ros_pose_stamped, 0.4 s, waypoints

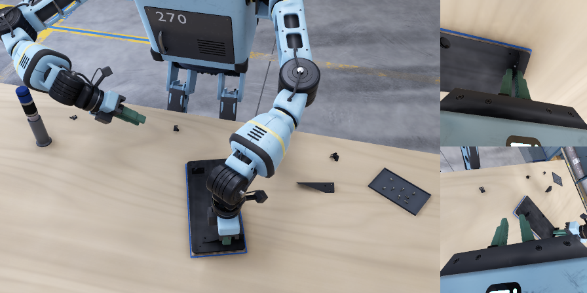R 398 -69 165, -30 71 -64, 30 71 64, 24. L 632 239 36, 3 1 -100, 95 32 3, 8. Base. Camera 1184 347 959, -67 -15 -72, -23 97 1
right_pose: {position: {x: 0.3985, y: -0.0687, z: 0.1646}, orientation: {x: -0.084, y: -0.901, z: -0.375, w: 0.200}}
right_gripper: {position: 0.0240}
left_pose: {position: {x: 0.6323, y: 0.2388, z: 0.0362}, orientation: {x: 0.585, y: 0.811, z: 0.013, w: 0.010}}
left_gripper: {position: 0.0083}
base: {forward: 0.0000, left: 0.0000, turn_left: 0.000}

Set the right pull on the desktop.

right_pose: {position: {x: 0.3986, y: -0.0687, z: 0.1642}, orientation: {x: -0.084, y: -0.901, z: -0.375, w: 0.201}}
left_pose: {position: {x: 0.6317, y: 0.2400, z: 0.0583}, orientation: {x: 0.585, y: 0.811, z: 0.013, w: 0.010}}
left_gripper: {position: 0.0091}
